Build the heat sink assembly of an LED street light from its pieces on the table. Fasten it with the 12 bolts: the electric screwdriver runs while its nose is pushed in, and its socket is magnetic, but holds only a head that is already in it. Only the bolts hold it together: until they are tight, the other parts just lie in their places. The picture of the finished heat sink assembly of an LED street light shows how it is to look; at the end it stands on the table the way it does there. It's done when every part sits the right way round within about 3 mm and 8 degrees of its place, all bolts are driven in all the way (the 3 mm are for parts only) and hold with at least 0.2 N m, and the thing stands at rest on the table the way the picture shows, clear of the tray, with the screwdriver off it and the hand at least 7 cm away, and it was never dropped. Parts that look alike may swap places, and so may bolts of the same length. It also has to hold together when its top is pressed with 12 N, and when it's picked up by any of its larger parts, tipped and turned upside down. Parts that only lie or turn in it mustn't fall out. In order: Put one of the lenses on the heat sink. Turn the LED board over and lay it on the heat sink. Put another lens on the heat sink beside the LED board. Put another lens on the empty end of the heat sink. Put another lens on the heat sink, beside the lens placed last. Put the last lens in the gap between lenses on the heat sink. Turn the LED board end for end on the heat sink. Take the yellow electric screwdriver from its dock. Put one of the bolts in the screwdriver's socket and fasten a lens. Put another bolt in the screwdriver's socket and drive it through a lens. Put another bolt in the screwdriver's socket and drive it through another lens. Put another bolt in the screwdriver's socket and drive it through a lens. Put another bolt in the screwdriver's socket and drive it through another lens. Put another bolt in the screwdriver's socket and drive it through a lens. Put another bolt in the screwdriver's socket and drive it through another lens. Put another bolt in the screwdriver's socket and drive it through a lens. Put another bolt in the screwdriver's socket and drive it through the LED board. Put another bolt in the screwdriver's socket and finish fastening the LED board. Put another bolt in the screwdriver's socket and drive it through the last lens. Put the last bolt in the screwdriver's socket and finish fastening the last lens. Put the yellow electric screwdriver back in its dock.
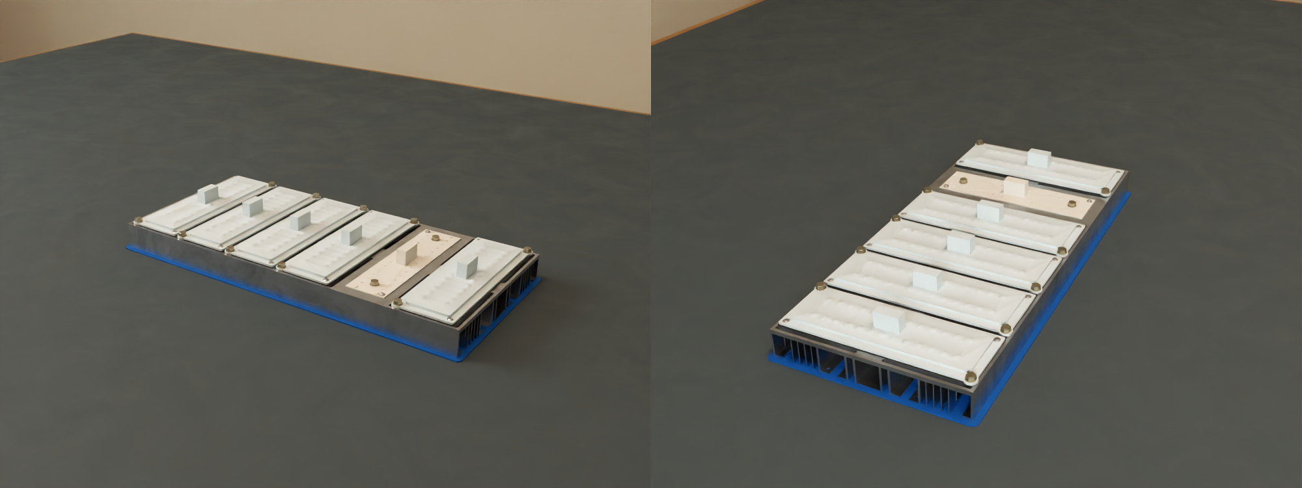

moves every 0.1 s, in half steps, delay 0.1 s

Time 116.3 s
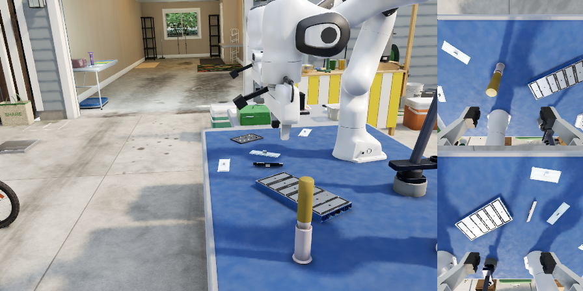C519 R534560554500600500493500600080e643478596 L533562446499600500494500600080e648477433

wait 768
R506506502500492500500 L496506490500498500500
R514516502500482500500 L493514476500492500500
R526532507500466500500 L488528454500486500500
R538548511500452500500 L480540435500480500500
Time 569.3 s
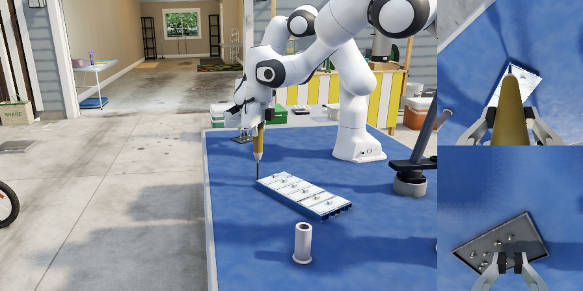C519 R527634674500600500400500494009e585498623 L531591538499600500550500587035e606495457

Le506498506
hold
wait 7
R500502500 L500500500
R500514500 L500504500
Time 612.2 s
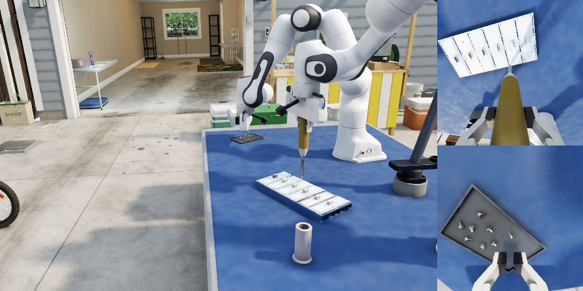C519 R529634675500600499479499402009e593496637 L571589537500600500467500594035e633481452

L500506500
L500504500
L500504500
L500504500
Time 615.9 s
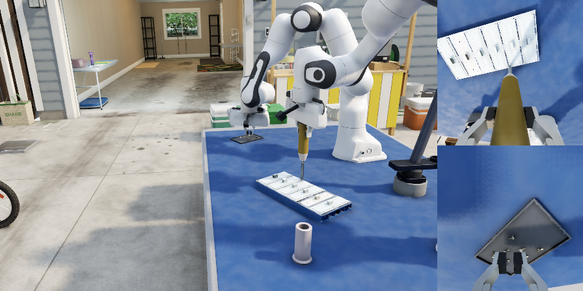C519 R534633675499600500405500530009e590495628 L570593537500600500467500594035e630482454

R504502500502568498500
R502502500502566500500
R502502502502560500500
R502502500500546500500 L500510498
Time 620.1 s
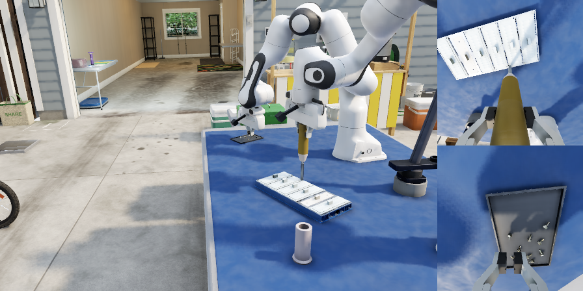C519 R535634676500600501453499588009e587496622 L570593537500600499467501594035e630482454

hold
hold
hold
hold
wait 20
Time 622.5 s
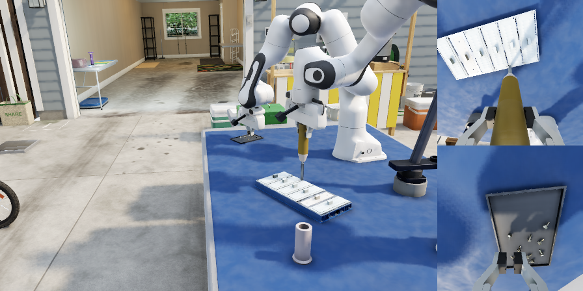C519 R535634676500600501453499588009e587496622 L570593537500600499467501594035e630482454

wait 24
R500502500500502500500 L500506498
R502512500500510500500 L500494498
R502520498500514500500 L500476498
R502524498500512500500 L500456500
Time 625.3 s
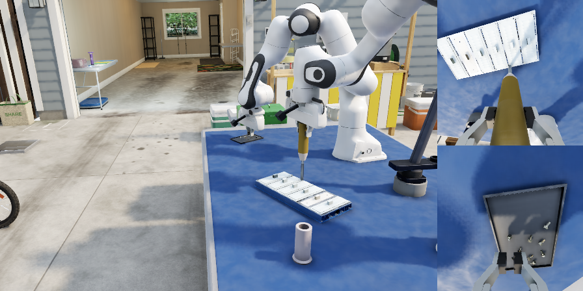C519 R535636676500600501457500590009e586497622 L570592537500600500467500594035e630482453

R500520500500508500500 L492436502
R500516502 L466428503
R500512500 L440430502
R500508500 L420436501
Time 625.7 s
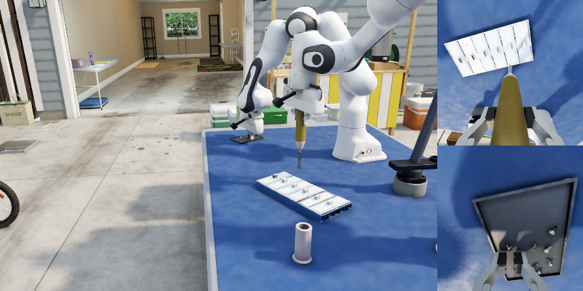C519 R535640676500600500462500592009e583500623 L564578537500600500467500594035e633481451

R500504500 L412442503
R502504500 L408448503
R500504500 L410448505
L410446503
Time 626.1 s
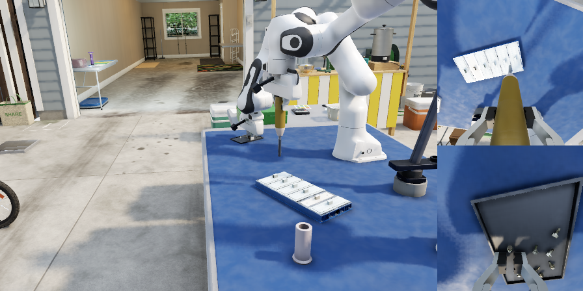C519 R535641676500600500462500592009e583500623 L547568538500600500467500594035e627483453

R500500500500502500497 L412448501
L418452501
L432462504
L454472506
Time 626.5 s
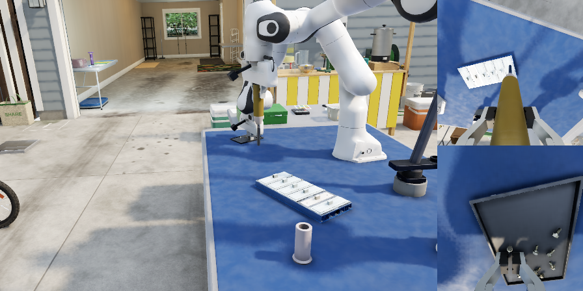C519 R535641676500600501462500593002e583501623 L529557539500600500467500594035e617488456

R500500500500500500497 L474484507
L490492506
hold
R500500500500500500507
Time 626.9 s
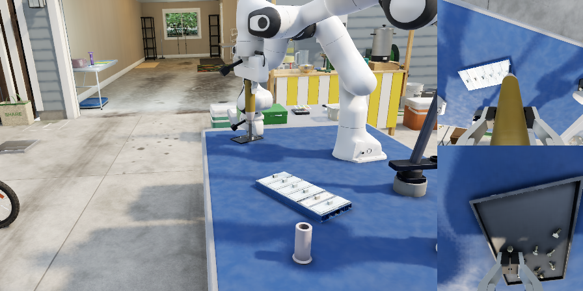C519 R535641676500600501462500593001e583501623 L524555540500600500467500594035e612492459

hold
hold
hold
hold
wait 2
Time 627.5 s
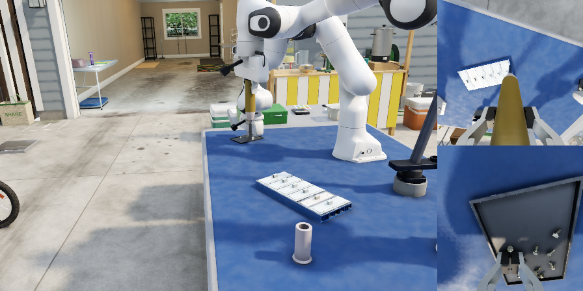C519 R535641676500600501462500593002e583501623 L524555540500600500467500594035e612491459

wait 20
R500496500
R500482500
R500464500498498500500
R498442500494494500500
R498428494486486500500
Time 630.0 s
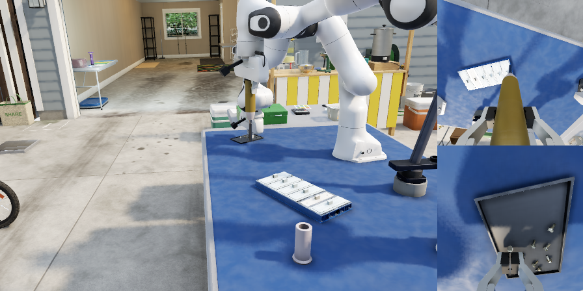C519 R535636675500600500461500592002e587496622 L524555540500600500467500594035e612491459

R497416476472474501500
R498418454464468501500
R494438426464468503500
R491462404466470503500
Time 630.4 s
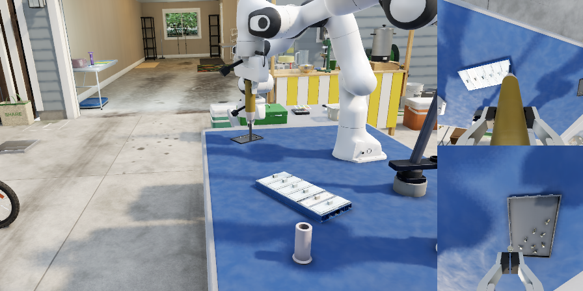C519 R535621670500599483447514584002e598489624 L524555540500600500467500594035e612491459

R491480396468472505500
R491486396468474507500
R492490390468476509500
R490492386468476511500
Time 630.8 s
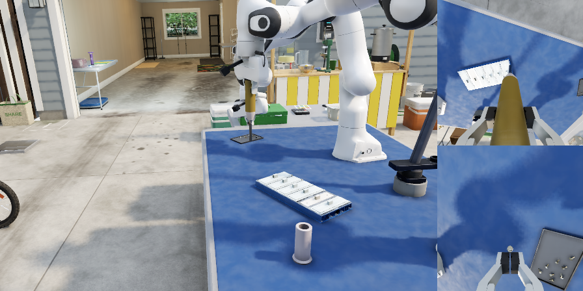C519 R533615650502592461430529565002e604485622 L524555540500600500467500594035e612491459

R490490386466476513500
R490490388466476513500
R490490390465476515500
R492490390467478515500
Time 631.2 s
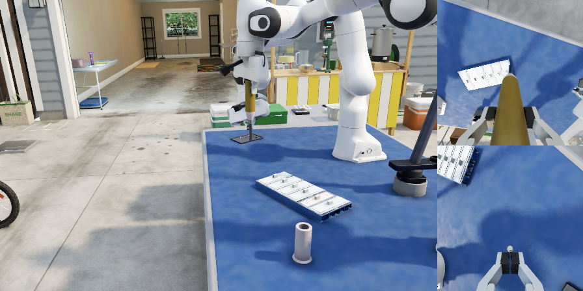C519 R530613623504579439416535541002e603485619 L524555540500600500467500594035e612491459

R490488390465480517500e487506482
R488486388465480519500
R488488388465482519500
R490488388465484521500
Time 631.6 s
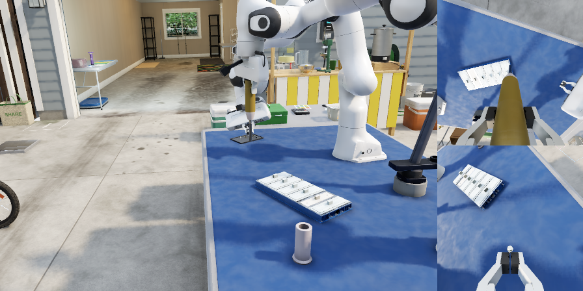C519 R528610602505566425408532522002e601486617 L524555540500600500467500594035e612491459

R490488388465486521500
R490488390467486523500
R492490390467488523500
R494490394467490523500
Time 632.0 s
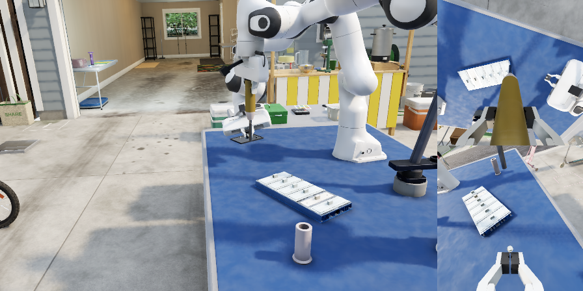C519 R525607576506545411401517502002e595490613 L524555540500600500467500594035e612491459

R491490402469492519500
R491490418475494515500
R494496442484496511500
R497498464490498508500
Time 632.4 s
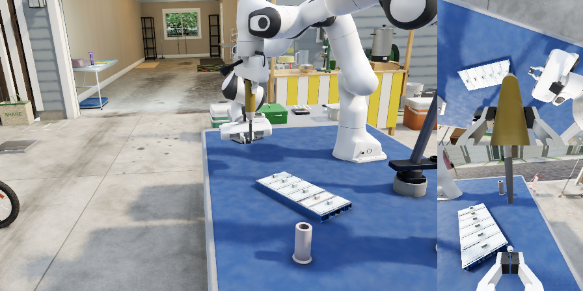C519 R523605559507529405400504495002e591493611 L524555540500600500467500594035e612491459

R501502484494500504500
hold
hold
hold
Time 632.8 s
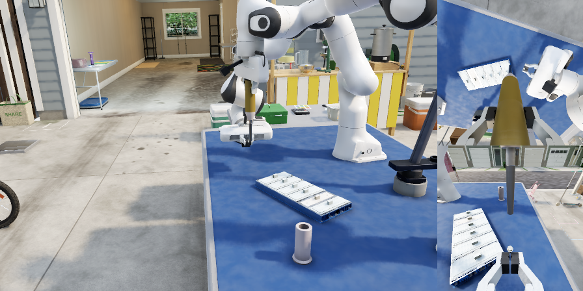C519 R523605554506525403400500494002e589494610 L524555540500600500467500594035e612491459

R500500500
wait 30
L500498510502494500500
L497496522502488500500
L497494534500484500500
L495492540500482500500
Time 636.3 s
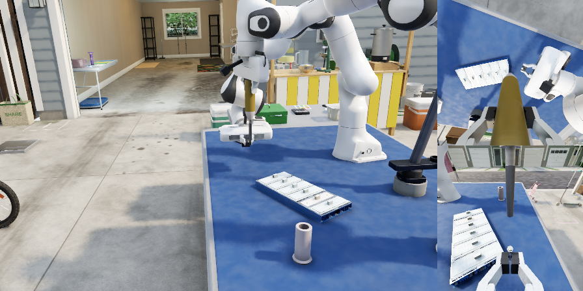C519 R523605554506525403400500494002e589494610 L524555542500600501463499593035e611492460

L495494542500480500500
L495494538500482500500
L495494530500488502500
L495496518
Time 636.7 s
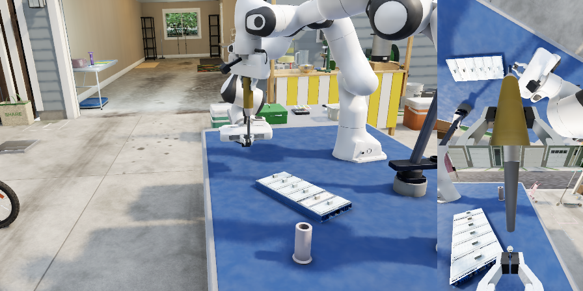C519 R523605554506525403400500494002e589494610 L523554551500600500450500586035e608497465

L498498508500498500500
hold
hold
hold
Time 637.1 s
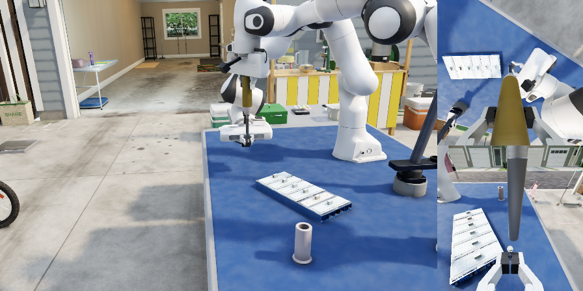C519 R523605554506525403400500494002e589494610 L523553553500600500447500585035e607499467

hold
L500498500
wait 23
L500500500
L504506502
L506514504
L506514504
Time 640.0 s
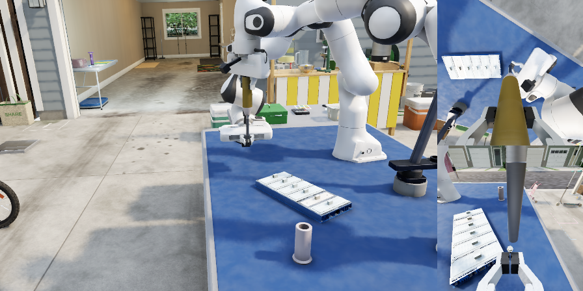C519 R523605554506525403400500494002e589494610 L523554553500600500447500585035e607499467

L502512502
L500508500
L500506500
L500504500
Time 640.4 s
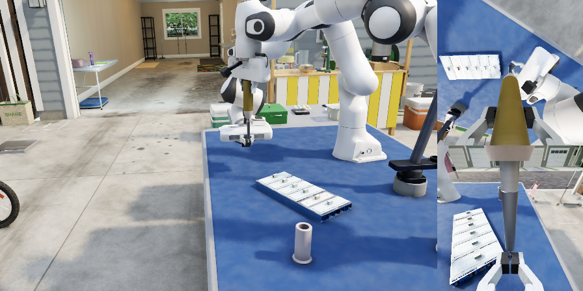C519 R523605554506525403400500494002e589494610 L524557554500600500448500585035e607499467

L500504500
hold
R500498500
hold
